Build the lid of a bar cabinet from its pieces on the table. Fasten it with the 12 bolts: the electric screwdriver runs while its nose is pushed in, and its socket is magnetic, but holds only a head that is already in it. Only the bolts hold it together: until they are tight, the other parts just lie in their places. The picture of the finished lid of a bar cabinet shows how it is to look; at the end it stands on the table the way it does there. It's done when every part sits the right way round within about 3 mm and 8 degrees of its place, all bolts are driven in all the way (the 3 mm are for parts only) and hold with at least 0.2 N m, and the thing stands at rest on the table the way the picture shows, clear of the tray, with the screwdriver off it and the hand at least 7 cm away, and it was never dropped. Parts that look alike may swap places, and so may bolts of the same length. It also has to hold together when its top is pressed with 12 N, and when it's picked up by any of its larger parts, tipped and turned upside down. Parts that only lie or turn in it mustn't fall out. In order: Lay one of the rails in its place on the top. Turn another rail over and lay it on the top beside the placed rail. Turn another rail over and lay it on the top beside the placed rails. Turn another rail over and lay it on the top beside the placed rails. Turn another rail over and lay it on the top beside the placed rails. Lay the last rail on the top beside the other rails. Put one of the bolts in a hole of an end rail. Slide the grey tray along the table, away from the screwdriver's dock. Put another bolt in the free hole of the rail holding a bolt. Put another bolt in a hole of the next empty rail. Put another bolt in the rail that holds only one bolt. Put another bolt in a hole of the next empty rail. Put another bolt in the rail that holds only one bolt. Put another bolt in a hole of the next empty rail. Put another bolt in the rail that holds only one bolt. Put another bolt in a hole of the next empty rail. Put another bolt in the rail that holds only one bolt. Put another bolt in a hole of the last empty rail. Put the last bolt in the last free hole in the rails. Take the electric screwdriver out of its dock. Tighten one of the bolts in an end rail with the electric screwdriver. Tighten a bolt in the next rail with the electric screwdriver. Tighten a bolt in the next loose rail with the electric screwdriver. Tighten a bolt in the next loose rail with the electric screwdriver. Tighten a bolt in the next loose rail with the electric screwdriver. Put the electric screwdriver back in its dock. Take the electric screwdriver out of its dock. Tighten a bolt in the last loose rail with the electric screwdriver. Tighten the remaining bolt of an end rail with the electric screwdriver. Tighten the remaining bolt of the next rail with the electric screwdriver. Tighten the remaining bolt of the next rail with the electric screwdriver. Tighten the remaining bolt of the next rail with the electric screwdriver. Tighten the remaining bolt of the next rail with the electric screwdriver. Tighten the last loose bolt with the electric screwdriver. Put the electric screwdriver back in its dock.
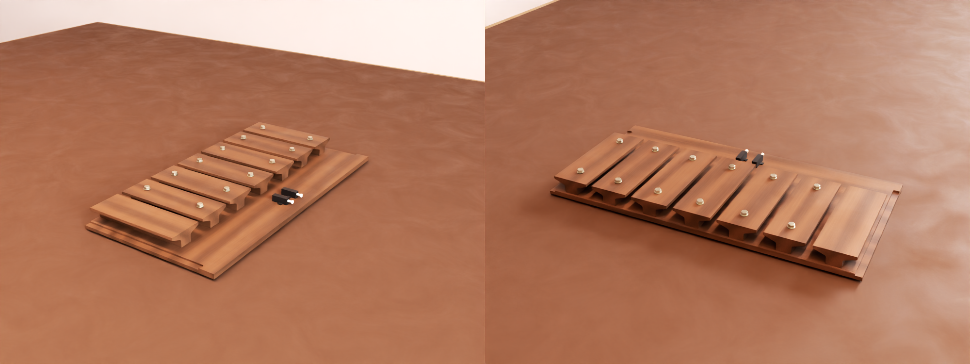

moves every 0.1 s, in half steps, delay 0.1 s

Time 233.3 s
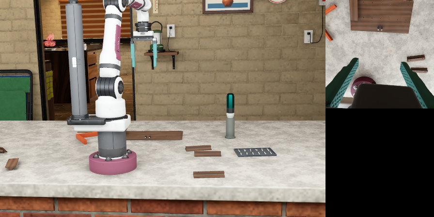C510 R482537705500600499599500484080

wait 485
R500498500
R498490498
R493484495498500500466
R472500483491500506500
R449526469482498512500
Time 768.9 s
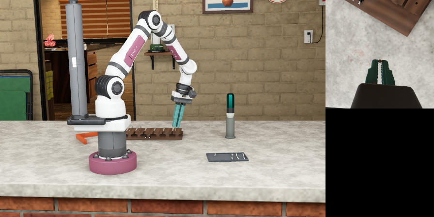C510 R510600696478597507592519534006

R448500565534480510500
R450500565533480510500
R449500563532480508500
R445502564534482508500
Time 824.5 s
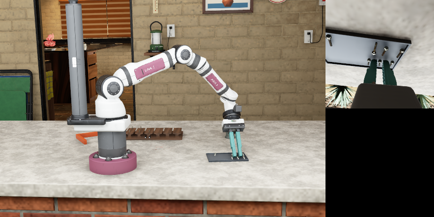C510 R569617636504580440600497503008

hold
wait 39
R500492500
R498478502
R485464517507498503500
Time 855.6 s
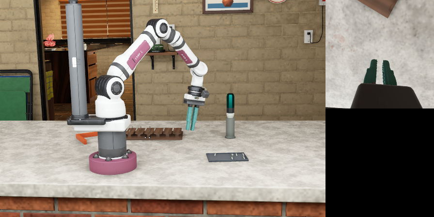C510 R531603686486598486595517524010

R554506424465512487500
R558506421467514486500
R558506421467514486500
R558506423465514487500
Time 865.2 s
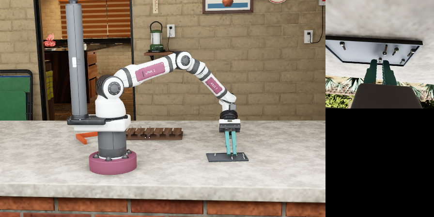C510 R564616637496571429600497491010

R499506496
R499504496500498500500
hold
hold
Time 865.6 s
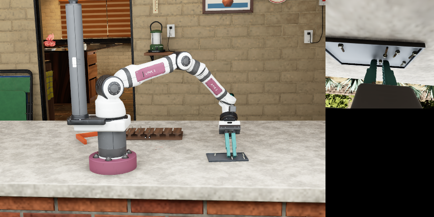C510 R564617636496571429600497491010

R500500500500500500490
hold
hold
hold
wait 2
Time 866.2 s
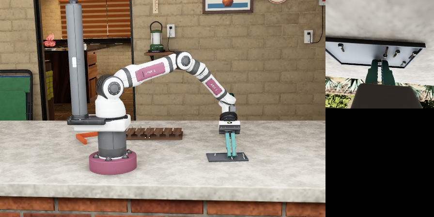C510 R564617636496571429600497492006

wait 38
R500498500
R500486502
R497472505
R485460519509498502500
R471454538518494507500
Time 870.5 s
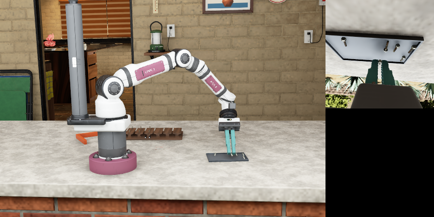C510 R563612638497572431600497492006

R458456555524490509500
R446464566529488513500
R442472568531488514500
R444478570533488514500
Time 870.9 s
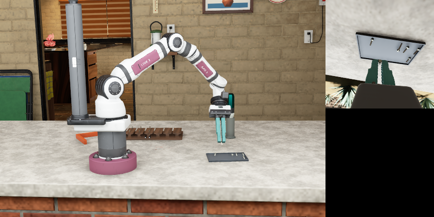C510 R553604651497584446600505501006

R446482570533488514500
R445486574533488514500
R442488577533488514500
R438490579535486513500
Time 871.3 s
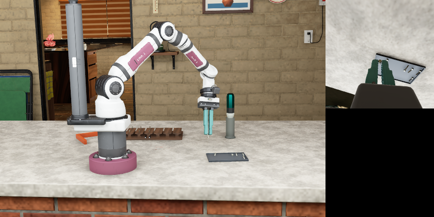C510 R541601666493594466599511512006

R440490577535486513500
R441492575533488514500
R445494572533488514500
R449494571535486513500
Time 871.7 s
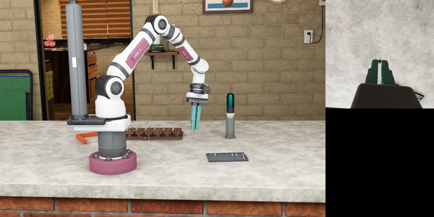C510 R529600682488599488596515525006

R448494569535486513500
R448496569535486513500
R444500570535488513500
R443504570533488514500
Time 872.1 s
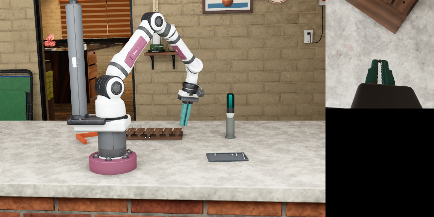C510 R518599697479597510591516538006

R443504572533486512500
R443506572535486511500
R443506572535486513500
R443506570535486513500
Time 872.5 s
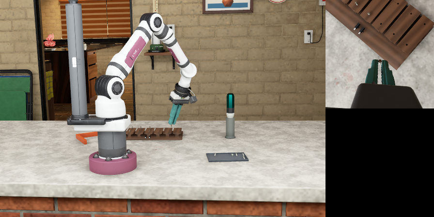C510 R506600712469590530585513550006

R448510567533488512500
R455514562531490510500
R463520550526492509500
R472522536520494506500
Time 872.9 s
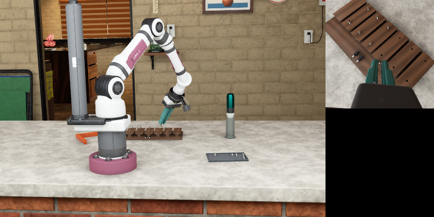C510 R497603725460580545580507559006

R486522521511496504500
R496520509
R500514502
hold
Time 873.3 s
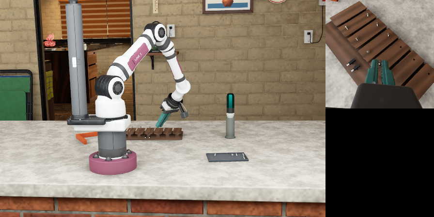C510 R495607728458577548579506561006

hold
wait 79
R500502500
R500506502
R500508502
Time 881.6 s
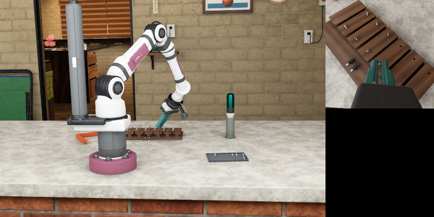C510 R495608728458577548579506561006

R498506500
R498504500
R500504500
R500506500
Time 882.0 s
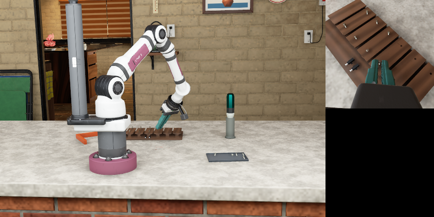C510 R495609728458577548579506561006

R500508500
R500508500
R502508500
R502508500
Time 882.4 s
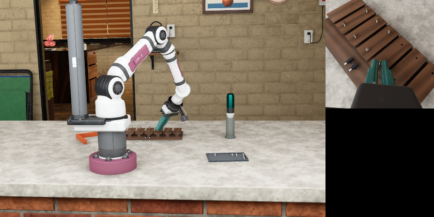C510 R495611728458577548579506561006

R500508502
R500506502
R500504502
hold
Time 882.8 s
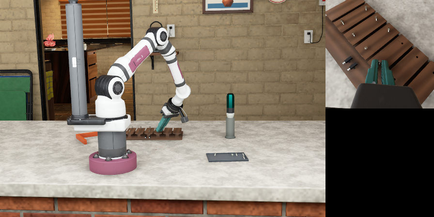C510 R495612729458577548579506561006

hold
hold
hold
hold
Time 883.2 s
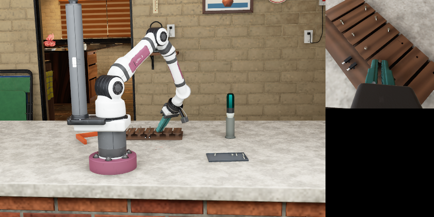C510 R495612729458577548579506561006

hold
hold
hold
hold
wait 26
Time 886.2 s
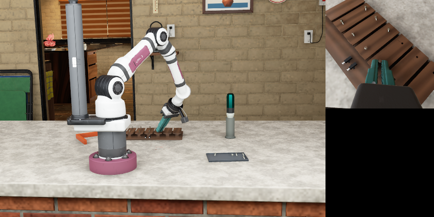C510 R495612729458577548579506561006

hold
hold
hold
hold
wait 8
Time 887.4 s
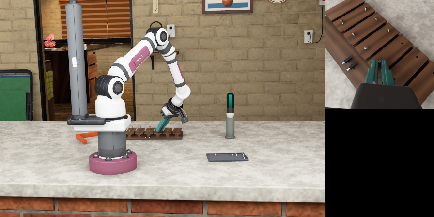C510 R495612729458577548579506561006

hold
hold
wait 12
R500500500500500500514
R500500500500500500504
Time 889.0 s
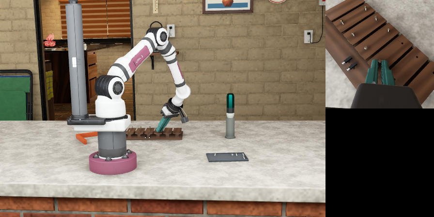C510 R495612729458577548579506561006

hold
hold
hold
hold
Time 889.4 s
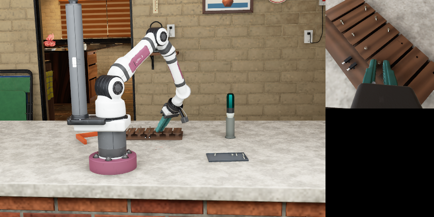C510 R495612729458577548579506561010

hold
R500490498
R500476498
R508472488494504499500
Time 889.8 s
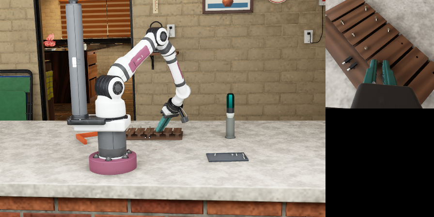C510 R495611728458577548579506561010

R518478476485508497500
R529482462476510494500
R538486454473512495500
R543488449468514494500
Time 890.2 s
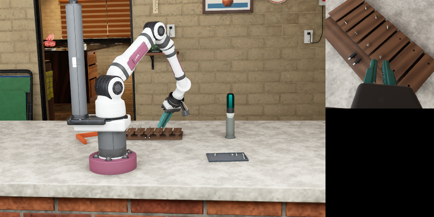C510 R500606722463583541583510555010

R544490444466514492500
R544492444466514492500
R544494444466514492500
R544496444466514492500
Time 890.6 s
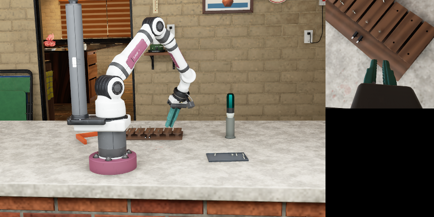C510 R509604710470592524589518543010

R546498444464516493500
R548500444464516493500
R548500444464514491500
R546500442466514490500
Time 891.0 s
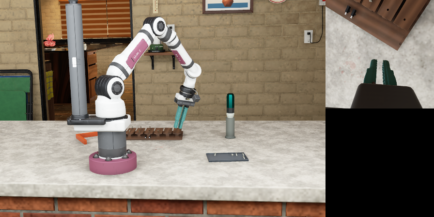C510 R518603698476597504593523527010

R543502441466516492500
R543504441466516492500
R543502441464514493500
R544504442464514491500
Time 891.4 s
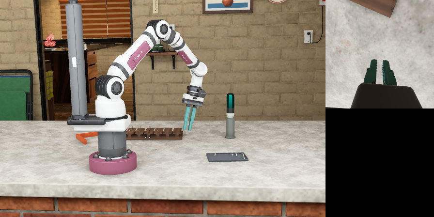C510 R527603686480596483597523511010

R544506444466514490500
R544508444466514492500
R543508441464516493500
R545510440464516491500
